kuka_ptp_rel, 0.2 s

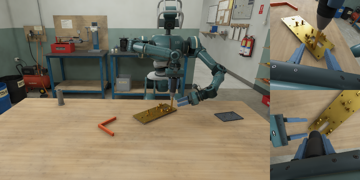R joints 100 14 -102 80 -79 83 -119, 500 -28 942, 0 0 -100, 6 -100 0, 37. L joints 59 27 -73 63 -49 65 -90, 511 16 835, -18 -88 -43, -98 20 0, 56. Torso joints 357. Base. Camera 1585 -283 1347, -93 1 -37, 0 100 0

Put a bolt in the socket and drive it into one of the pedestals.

R: GRIP(27.2)
